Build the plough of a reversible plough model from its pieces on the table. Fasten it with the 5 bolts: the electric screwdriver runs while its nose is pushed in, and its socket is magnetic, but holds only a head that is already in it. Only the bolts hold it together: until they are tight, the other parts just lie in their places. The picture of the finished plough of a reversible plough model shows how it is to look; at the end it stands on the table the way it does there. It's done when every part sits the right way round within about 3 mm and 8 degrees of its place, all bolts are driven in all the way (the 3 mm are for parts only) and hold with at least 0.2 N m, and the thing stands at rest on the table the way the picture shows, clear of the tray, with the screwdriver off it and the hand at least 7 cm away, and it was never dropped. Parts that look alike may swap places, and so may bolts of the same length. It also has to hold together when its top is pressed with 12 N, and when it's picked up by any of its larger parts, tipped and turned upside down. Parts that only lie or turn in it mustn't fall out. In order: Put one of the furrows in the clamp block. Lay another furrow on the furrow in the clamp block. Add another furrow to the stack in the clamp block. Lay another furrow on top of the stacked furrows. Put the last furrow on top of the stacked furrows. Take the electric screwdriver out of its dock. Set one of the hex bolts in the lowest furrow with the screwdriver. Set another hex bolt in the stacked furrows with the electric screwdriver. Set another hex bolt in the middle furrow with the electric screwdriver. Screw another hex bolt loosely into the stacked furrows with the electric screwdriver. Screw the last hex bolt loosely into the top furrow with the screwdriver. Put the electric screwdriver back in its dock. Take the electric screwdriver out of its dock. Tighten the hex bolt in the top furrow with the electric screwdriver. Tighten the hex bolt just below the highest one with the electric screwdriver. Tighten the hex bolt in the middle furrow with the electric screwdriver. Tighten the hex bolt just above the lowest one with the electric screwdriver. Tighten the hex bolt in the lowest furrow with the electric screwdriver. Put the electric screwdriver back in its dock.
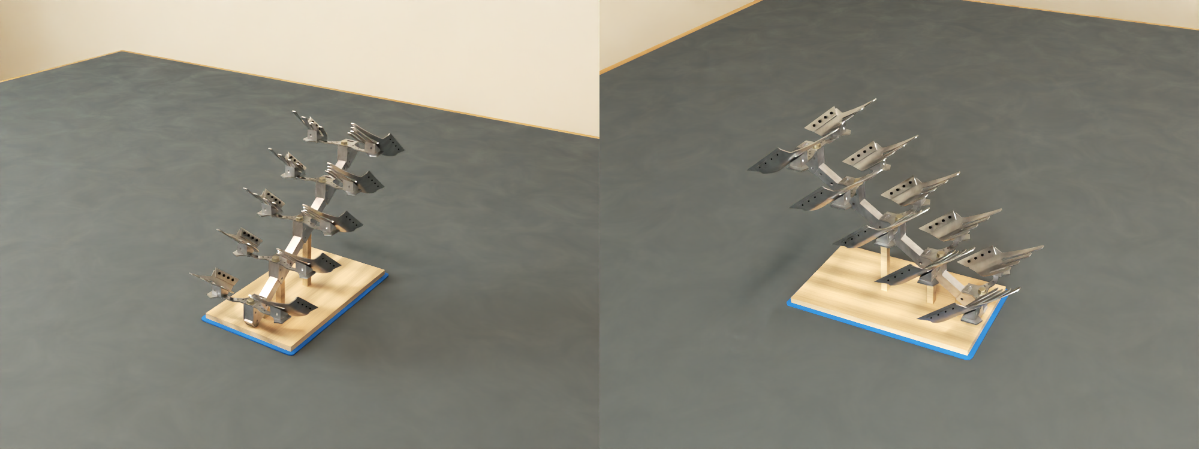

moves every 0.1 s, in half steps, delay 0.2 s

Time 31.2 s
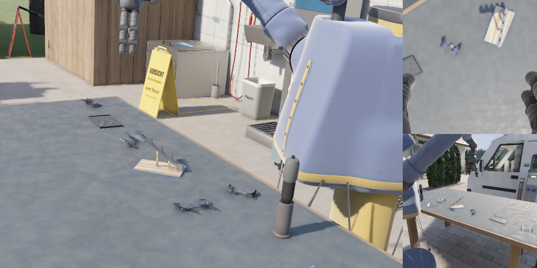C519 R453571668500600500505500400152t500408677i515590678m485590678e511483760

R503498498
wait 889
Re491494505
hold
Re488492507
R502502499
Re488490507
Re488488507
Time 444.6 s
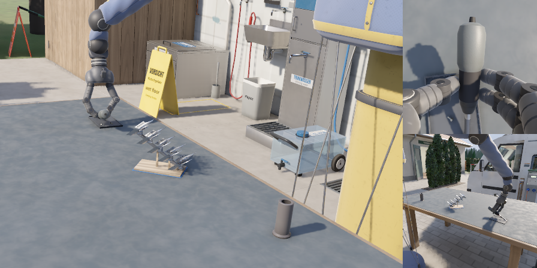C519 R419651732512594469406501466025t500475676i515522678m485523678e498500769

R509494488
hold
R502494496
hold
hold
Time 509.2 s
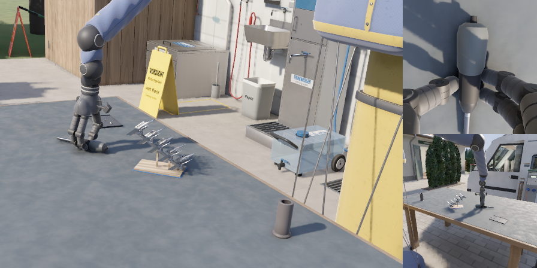C519 R417660671493600503455500410026t500475676i515523678m485524678e480507733

Rt500520492i500483494m500484494
hold
R504490500
R504476500
R502464499
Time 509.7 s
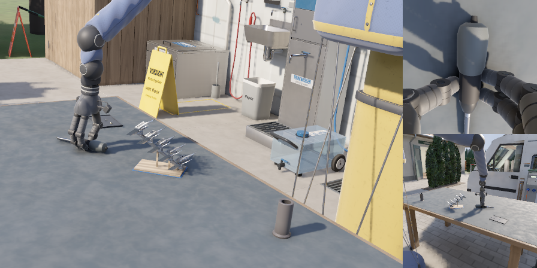C519 R418660671493600503455500410025t500475676i515523678m485523678e480506733

R500460500
R502470499
R503484498
hold
hold
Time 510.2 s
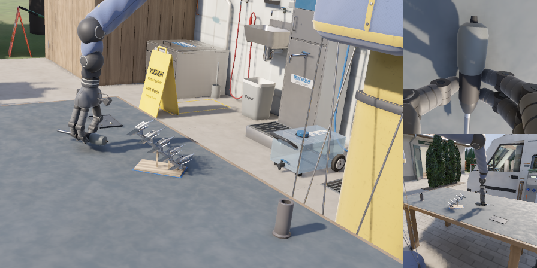C519 R418653670493600503455500410025t500475676i515523678m485523678e480503736

R503494501
hold
hold
hold
hold
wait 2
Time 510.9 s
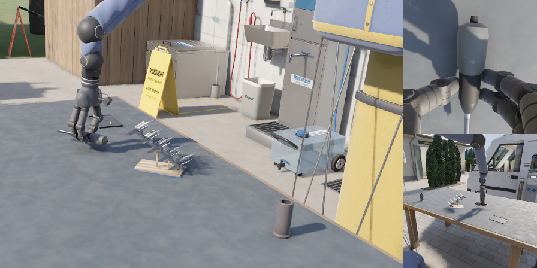C519 R418653671493600503455500410025t500475676i515523678m485523678e480503736

hold
hold
hold
hold
hold
hold
hold
Rt500519493
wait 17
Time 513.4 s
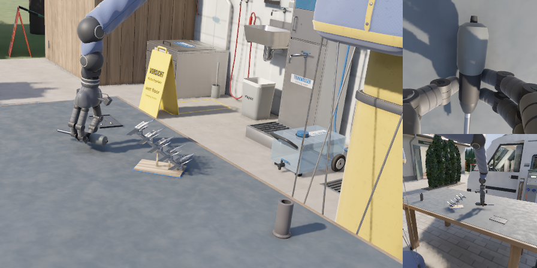C519 R418653671493600503455500410025t500475676i515523678m485523677e480503736

hold
hold
Ri500482494
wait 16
R502492499
R502478499
R503460498e497482502
R504436500
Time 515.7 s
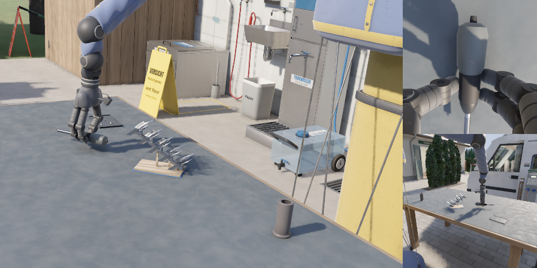C519 R417652671493600503455500410025t500475676i515523678m485523677e480503737

R505416501
R505398497500504500500
R509392488499508498500e500458519
R519398463496524498500
R532412436492544498500
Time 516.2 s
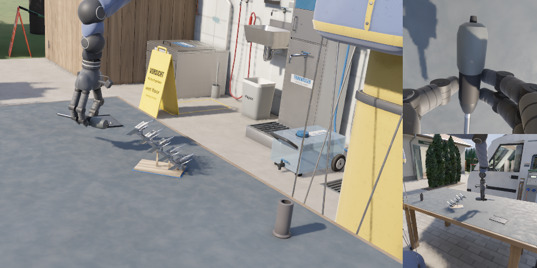C519 R418633670493600503454499411025t500475676i515523678m485523677e481491744

R538440419490556499500
R537466414489564497500e487508471
R535480418488566496500
R527480428487568494500
R523480437487568494500i500482493
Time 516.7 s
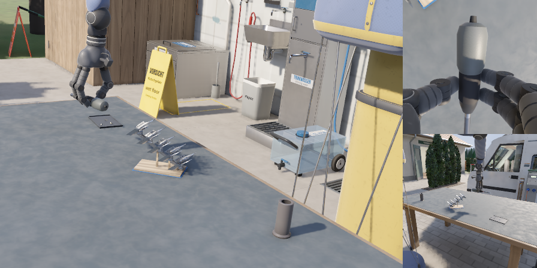C519 R426617651493600497418493443025t500475676i515522678m485523677e480490741

R521480445487566494500e496514481
R523478453486564492500
R528476462481562493500
R545468473470552497500
R561458484459538501500
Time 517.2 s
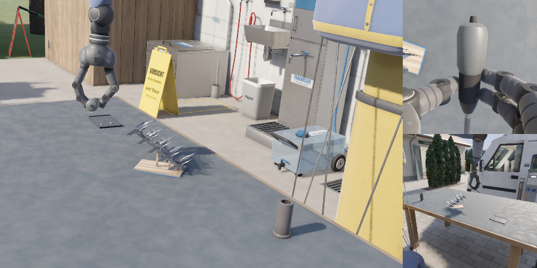C519 R431612636495599489400495503025t500475676i515522678m485523677e480494740

R575452497452522506500
R584452503450508509500e580482636
R586454504448502510500
R587458506447500513500
R585462509448498515500
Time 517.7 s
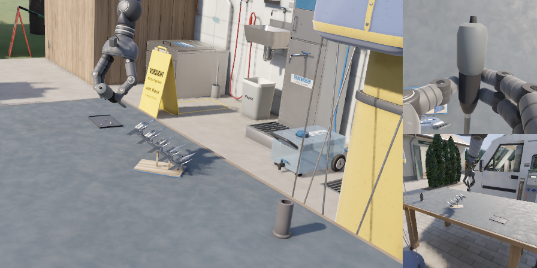C519 R449602631485588454404499530025t500475676i515522678m485523677e498492772

R585468514448498515500
R585474517448498515500
R584476519450498514500
R585482521450498514500
R585490521449500517500
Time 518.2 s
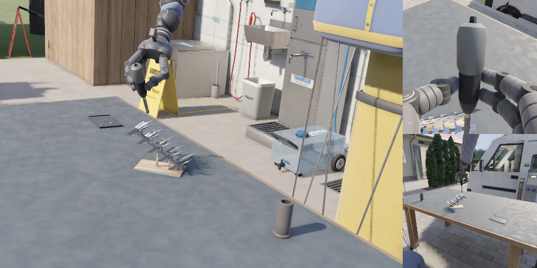C519 R471593633476556421404501529025t500475676i515522678m485523677e516486792

R583498522451500516500
R570524519459500513500e494566478
R554556516468500512500
R535570507481500507500
R517570501
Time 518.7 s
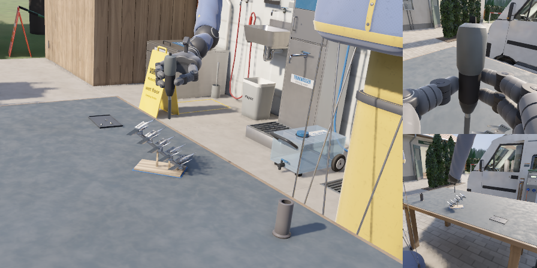C519 R492596638472515405404501529025t500475676i515522678m485523677e518499790

R506560499
R504558500499502503500
R504546500
R504532500e495524484
R503516501
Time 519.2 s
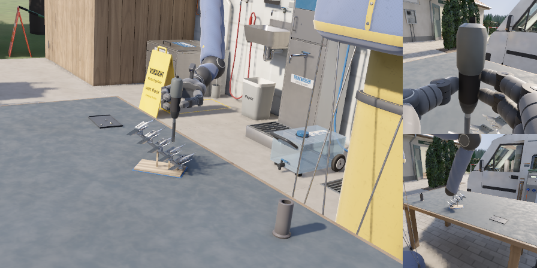C519 R494614638471511405404501529025t500475676i515522678m485523677e517514784

hold
hold
hold
Rt500519493
hold
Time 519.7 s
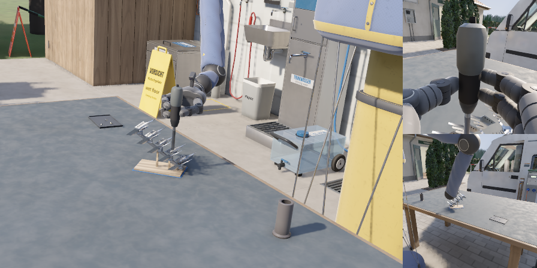C519 R494616638471511405404500529025t500475676i515522678m485523677e516516782

hold
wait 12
Rm500485495
hold
hold
hold
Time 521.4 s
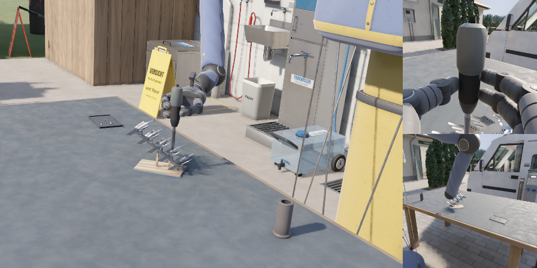C519 R494616638471511405404500529025t500475676i515522678m485523677e516516782

hold
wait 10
Ri500482493
hold
hold
hold
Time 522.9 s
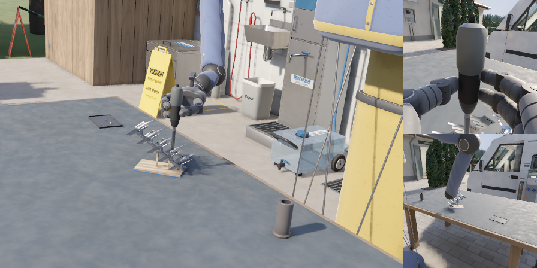C519 R494616638471511405404500529025t500475676i515522678m485523677e516516782

hold
hold
hold
hold
hold
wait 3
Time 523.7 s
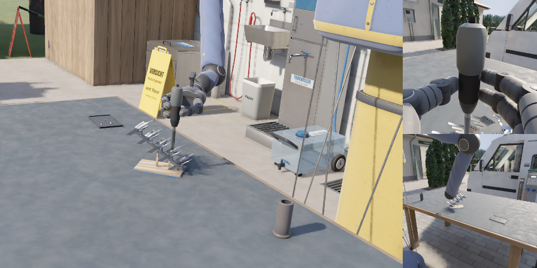C519 R494616638471511405404500529025t500475676i515522678m485523677e516516782

hold
hold
hold
hold
hold
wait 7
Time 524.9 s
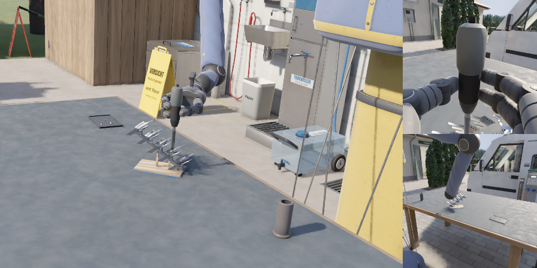C519 R494616638471511405404500529025t500475676i515522678m485523677e516516782

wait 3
R502498499
R502502499
R503506501
R501508502
R500506500
R502504499
R502502499
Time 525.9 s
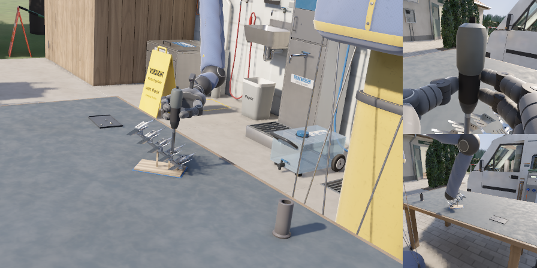C519 R494619638471511405404501529025t500475676i515522678m485523677e516517782

R502500499
R503498498
R503500498
hold
R503502501
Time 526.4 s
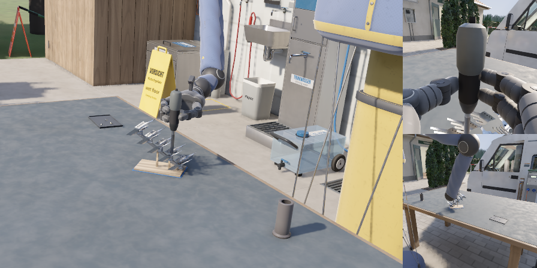C519 R494620638471511405404500529025t500475676i515522678m485523677e516518781

R503504501
R503504498
R503504498
R503506498
hold
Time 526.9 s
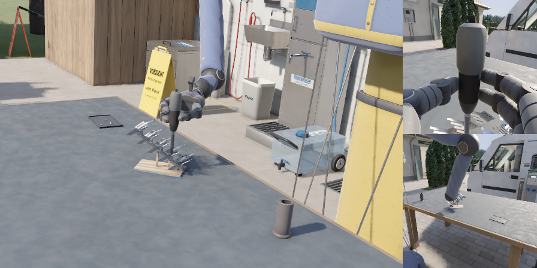C519 R494620638471511405404500529025t500475676i515522678m485523677e516519781

hold
hold
hold
hold
hold
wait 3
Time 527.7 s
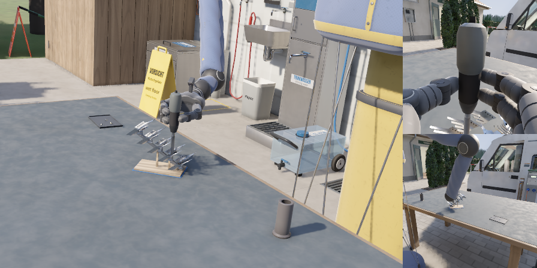C519 R494621638471511405404501529025t500475676i515522678m485523677e516519780

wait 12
Ri500481492
hold
hold
hold
hold
hold
hold
hold
hold
R503500501
R504502502
R504504502
R504506500
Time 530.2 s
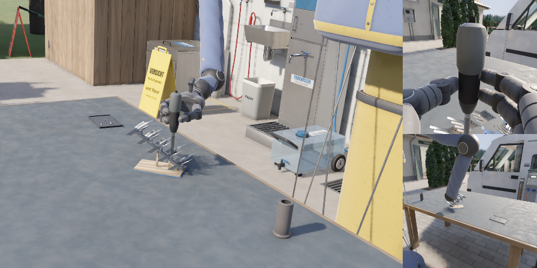C519 R494621638471511405404501529025t500475676i515522678m485523677e516519780

R504506500
hold
hold
hold
hold
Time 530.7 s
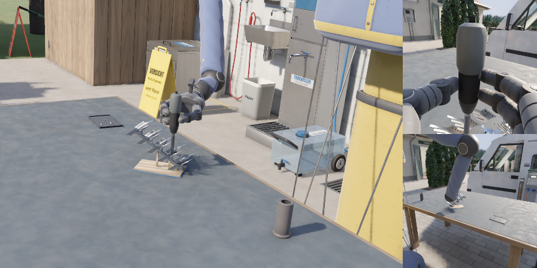C519 R494622638471511405404501529025t500475676i515522677m485522677e516520780

hold
hold
hold
hold
R503500501
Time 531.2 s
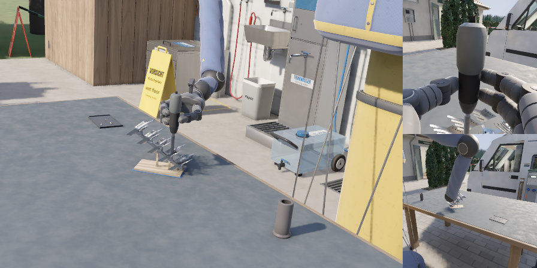C519 R494622638471511405404501529025t500475676i515522677m485522677e516520780

R503498501
hold
R504498500
hold
hold
